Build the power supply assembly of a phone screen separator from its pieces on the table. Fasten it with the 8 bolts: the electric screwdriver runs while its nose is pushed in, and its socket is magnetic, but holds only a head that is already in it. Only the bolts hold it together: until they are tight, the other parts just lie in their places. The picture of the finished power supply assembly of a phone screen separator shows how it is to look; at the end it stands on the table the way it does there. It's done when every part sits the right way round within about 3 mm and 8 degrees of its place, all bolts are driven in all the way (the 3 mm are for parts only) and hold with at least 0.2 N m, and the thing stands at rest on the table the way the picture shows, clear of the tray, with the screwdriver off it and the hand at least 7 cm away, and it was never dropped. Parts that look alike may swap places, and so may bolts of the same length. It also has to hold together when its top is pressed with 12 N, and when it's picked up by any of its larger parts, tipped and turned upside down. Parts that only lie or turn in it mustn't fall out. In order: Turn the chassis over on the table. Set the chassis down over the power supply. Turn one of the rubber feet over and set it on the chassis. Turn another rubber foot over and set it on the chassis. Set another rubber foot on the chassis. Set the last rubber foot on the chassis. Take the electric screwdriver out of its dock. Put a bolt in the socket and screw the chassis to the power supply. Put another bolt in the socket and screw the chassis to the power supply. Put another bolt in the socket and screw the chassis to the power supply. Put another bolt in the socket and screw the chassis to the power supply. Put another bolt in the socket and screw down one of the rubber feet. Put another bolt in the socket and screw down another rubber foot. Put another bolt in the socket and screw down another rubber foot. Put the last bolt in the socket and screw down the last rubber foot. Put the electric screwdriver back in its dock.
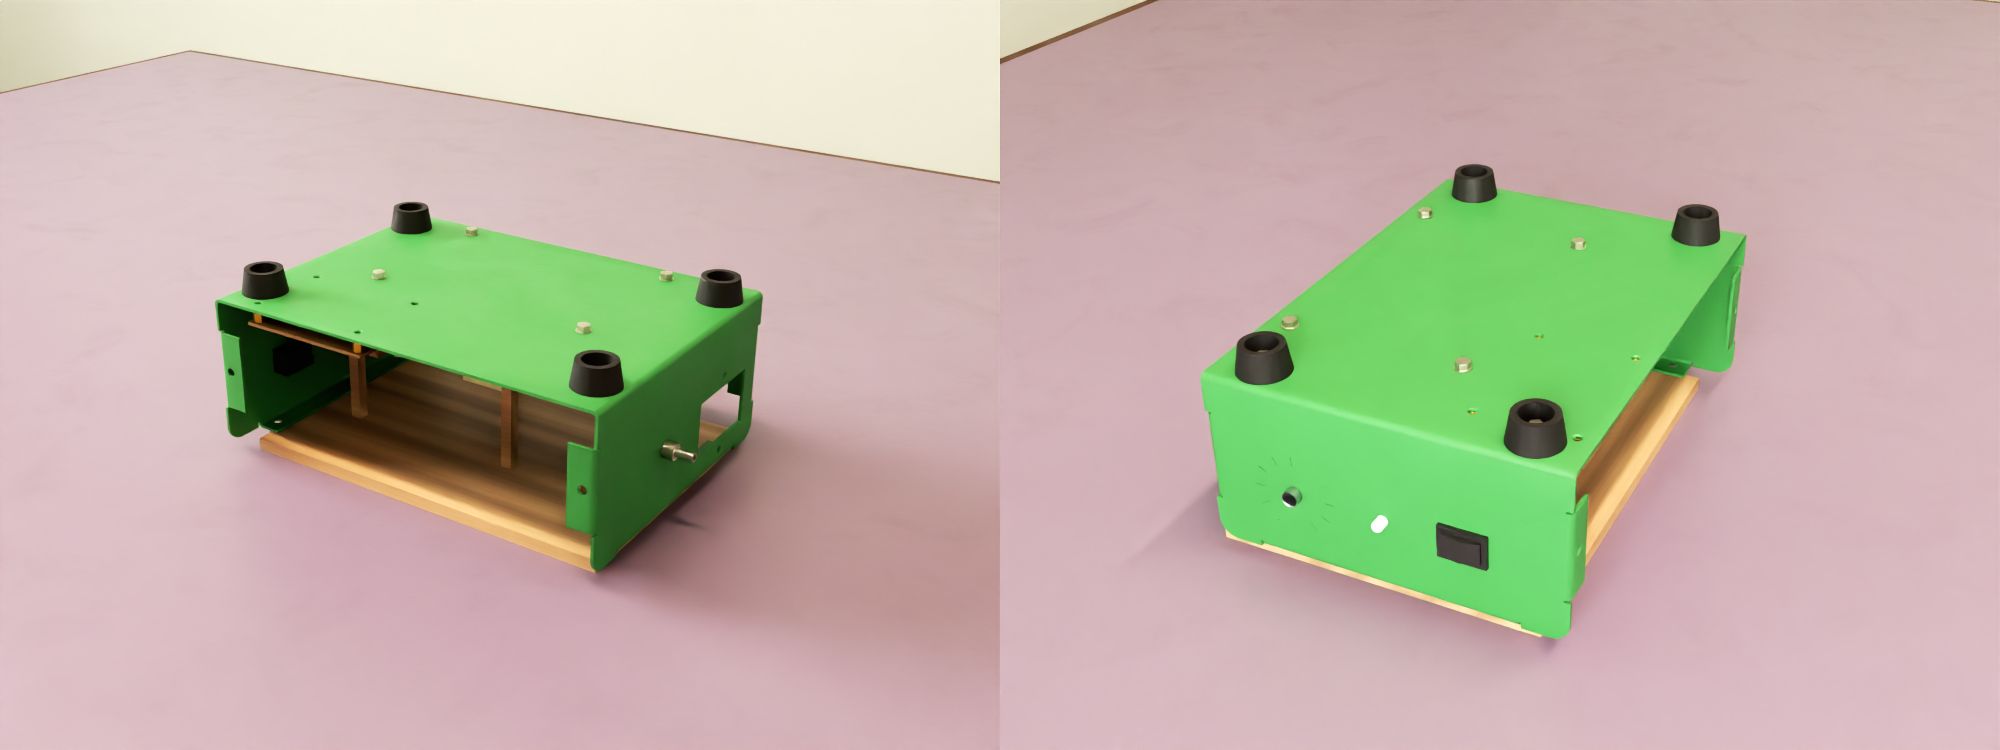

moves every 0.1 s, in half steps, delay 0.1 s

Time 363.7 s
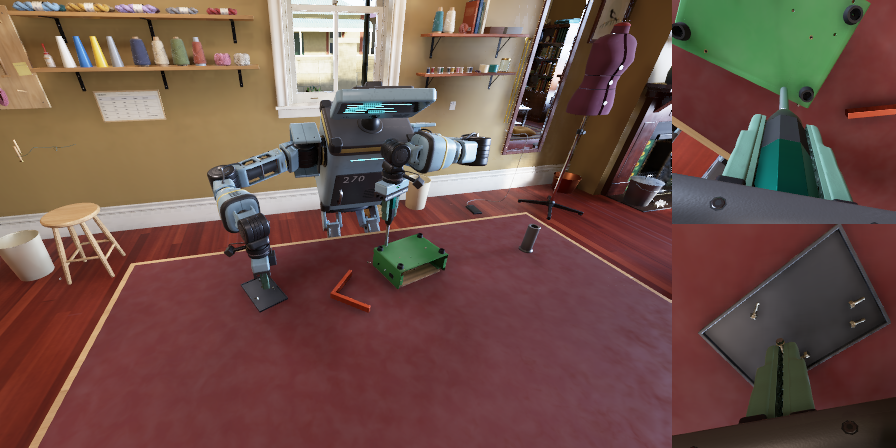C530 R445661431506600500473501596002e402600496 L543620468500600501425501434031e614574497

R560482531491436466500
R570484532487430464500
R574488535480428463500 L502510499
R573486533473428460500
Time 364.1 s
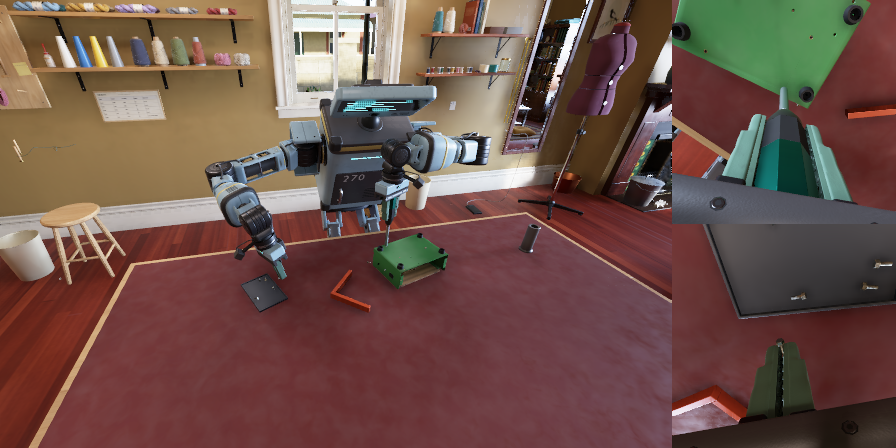C530 R461657439533594500429525566002e398599501 L543621468500600501425501434031e614573497

R569484535469430460500
R569484535465432462500
R568482533460436460500 L502508499
R568480533455440461500
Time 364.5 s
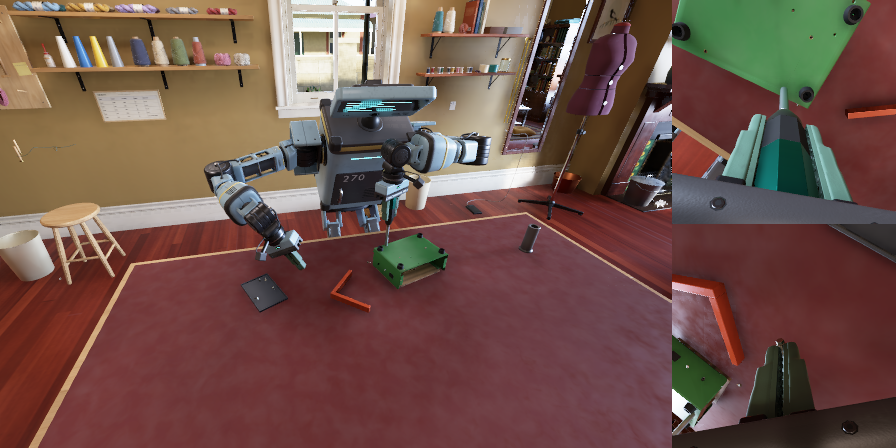C530 R476653446559581501420558513002e396600505 L543621468500600501425500434031e614573497

R568478533451442461500
R568480533447446461500 L500508500
R567482534444450460500
R565478535439454460500 L502508499
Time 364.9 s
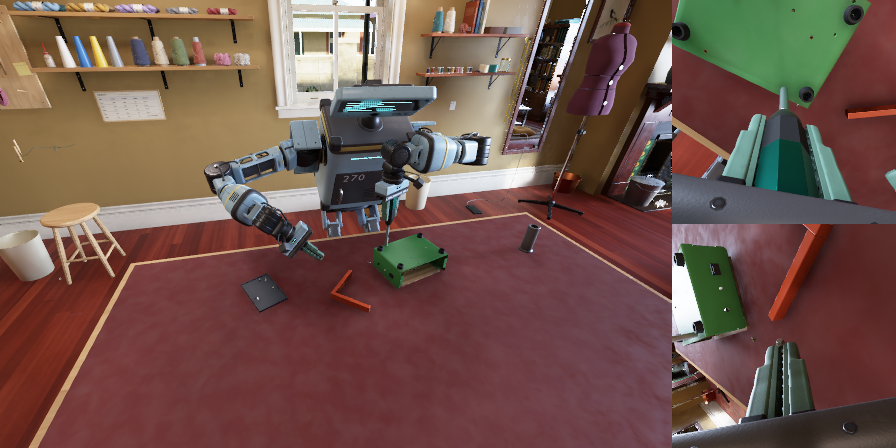C530 R489649453577563502441572464002e395602507 L543621468500600501425501434031e614573497

R567478534435458461500e501516502 L502508499
R568480533433464461500
R566480532433470461500
R565480535430474461500
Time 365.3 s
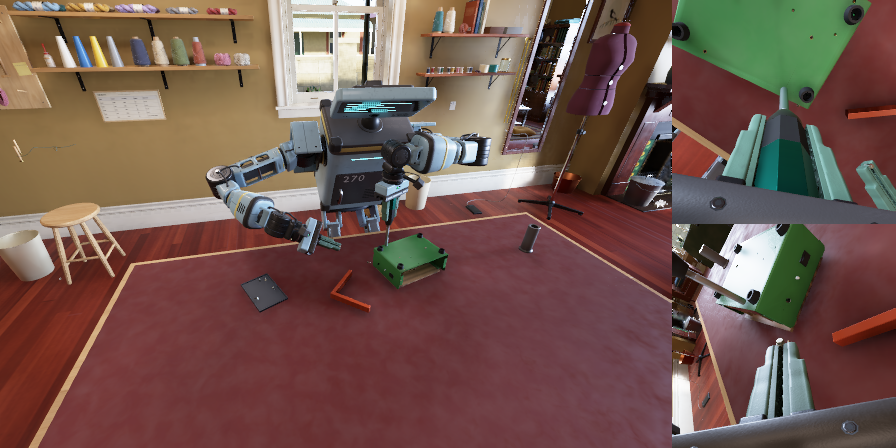C530 R504644460592539502479554419002e395606508 L543621468500600501425500434031e614574497

R562480534429478462500 L502508499
R559482532433484466500
R543484524451490472500 L502508499
R528490514467496482500
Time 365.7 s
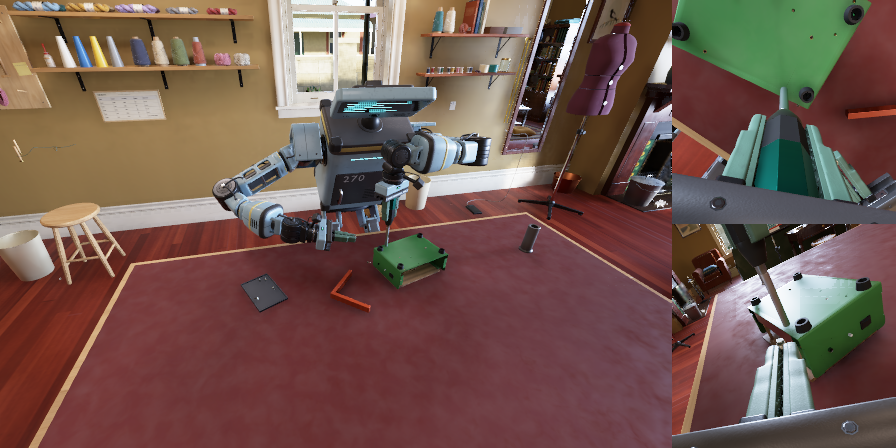C530 R518640468599512503502508400002e400622509 L543621468500600501425500433031e614574497

R515496506482498492500
L502508499
R500500500500500500500
hold
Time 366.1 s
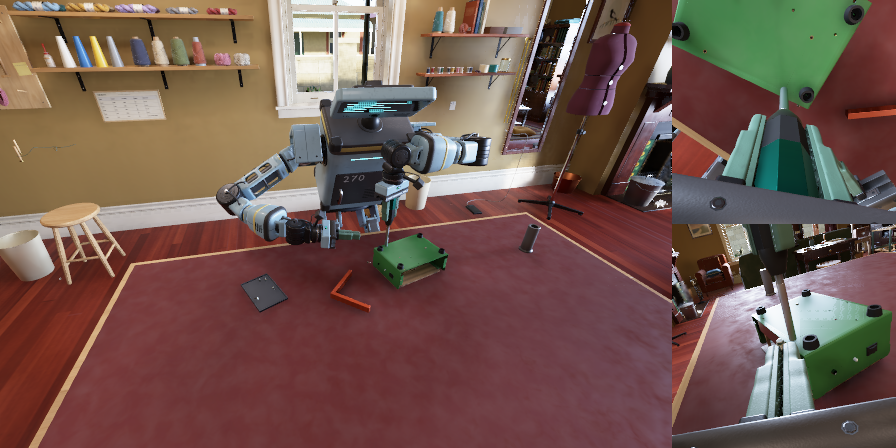C530 R520639469600509503503499400002e401625510 L543621468500600501425500434031e614574497

L502510499
hold
L502508499
hold
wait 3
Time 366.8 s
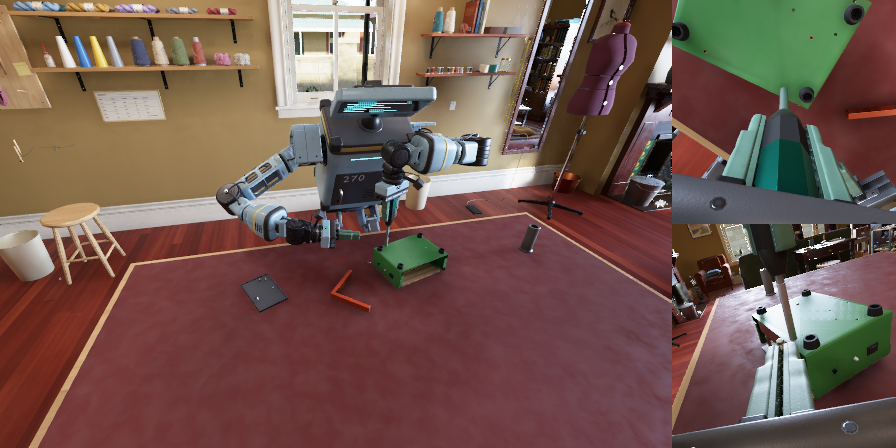C530 R520639469600509503503500400002e401625510 L543621468500600501425500434031e614574497

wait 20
L502504499
L500500500
L500494500
L500484500
L500470500
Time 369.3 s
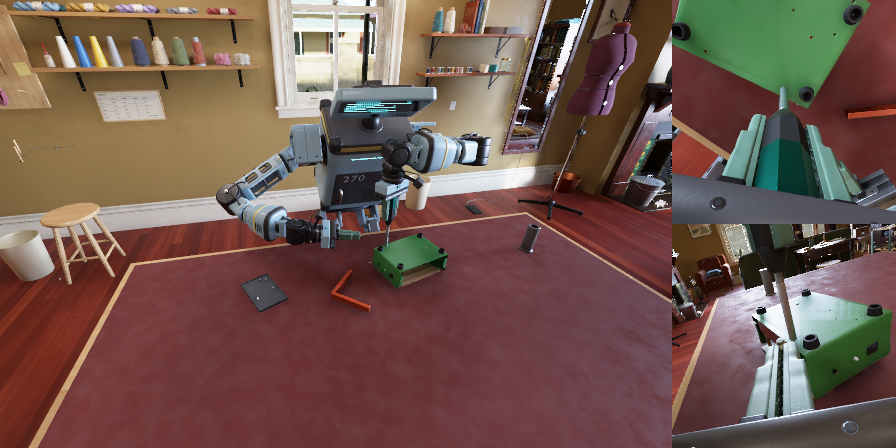C530 R520639469600509503503500400002e401625510 L543620468500600501425501434031e614573497

L489458501
L476454502
L454454500
L436456499
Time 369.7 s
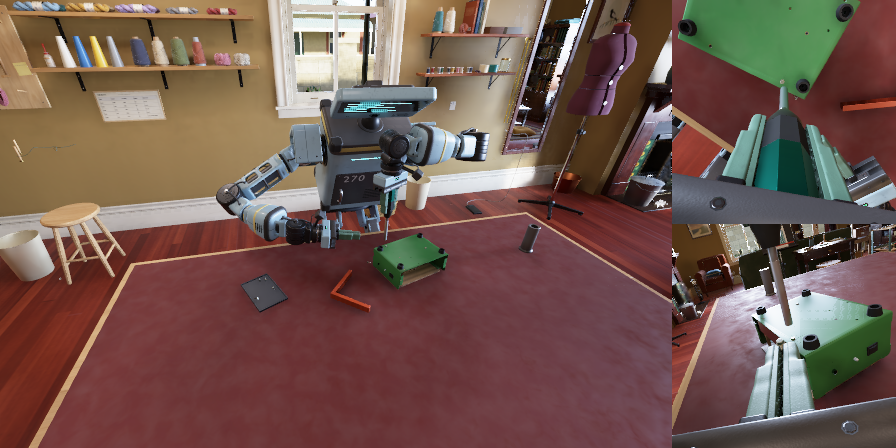C530 R520639469600509503503500400002e401624510 L539612468501600500425501434031e608568497

L427462499
L428470498
L443478500
L461484499
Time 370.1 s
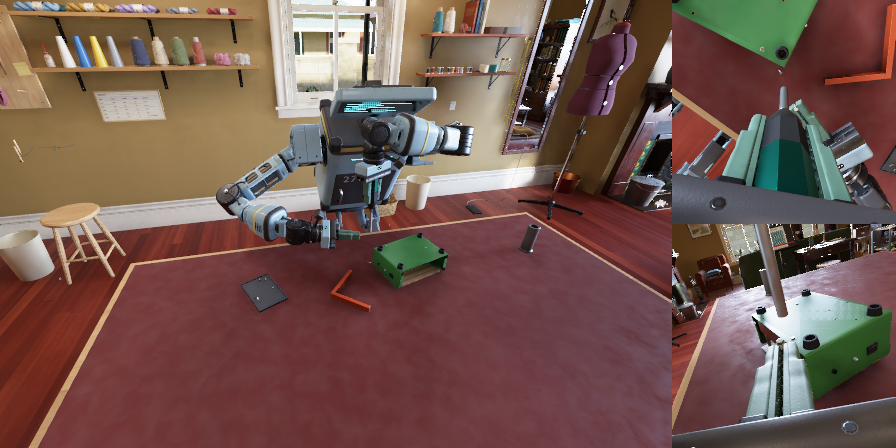C530 R520639469600509503503500400002e401625510 L524604468501600501425501434031e592564496

L481490499
hold
hold
hold
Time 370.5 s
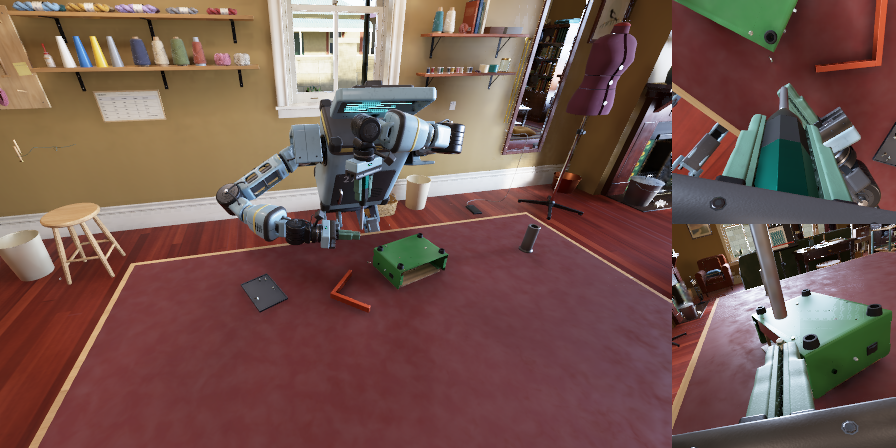C530 R520639469600509503503500400002e401625510 L520603468501600500425501434031e590563496

hold
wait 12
L498500501
L496506502
L496510505500498500500
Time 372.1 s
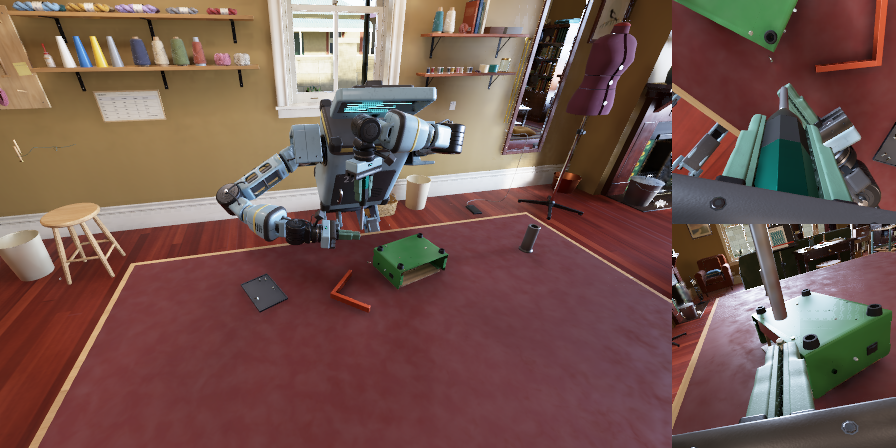C530 R520639469600509503503500400002e401624510 L520603468501600500425501434031e590564496

L492514507500490500500
L491516505500478500500
L495514503500458500500
L500508500500440500500
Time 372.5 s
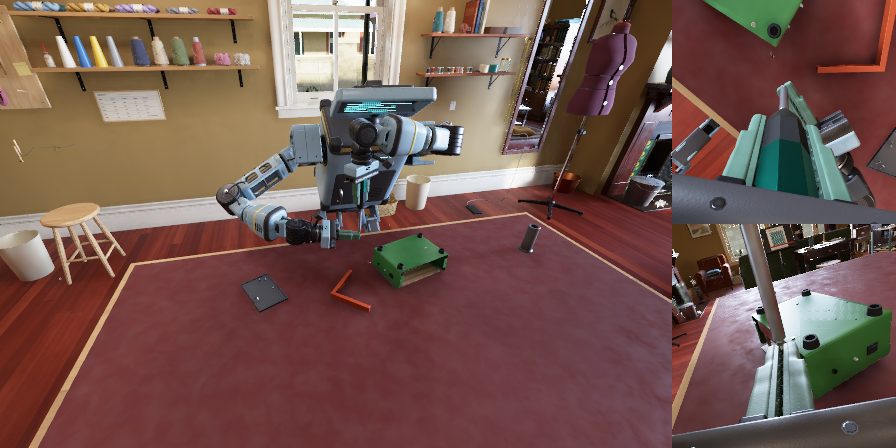C530 R520639469600509503503500400002e401625510 L519607469501600501439501421031e589565496

R500498500 L500504500498428501500
L500502500498420501500
L500500500500416500500e503482505
L499502498500414500500
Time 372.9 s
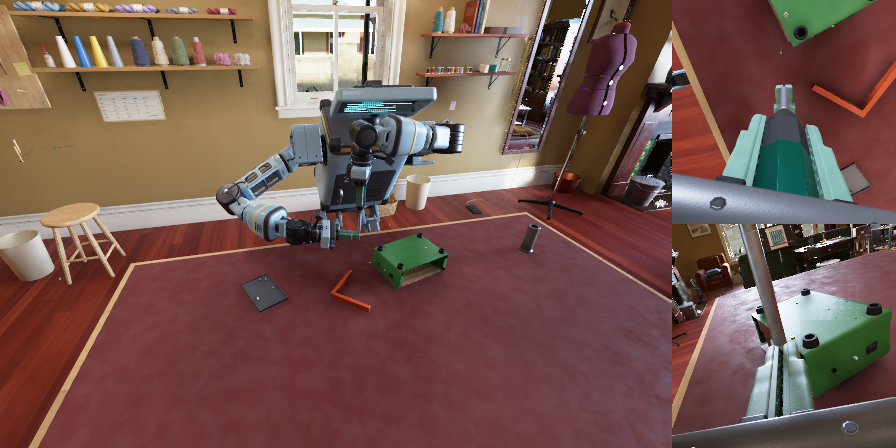C530 R520639469600509503503500400002e401624510 L519607469500600500485501401031e590563496

L500502500500414500500
L500504500498414501500
L500502500498416501500
L499502498500424500500
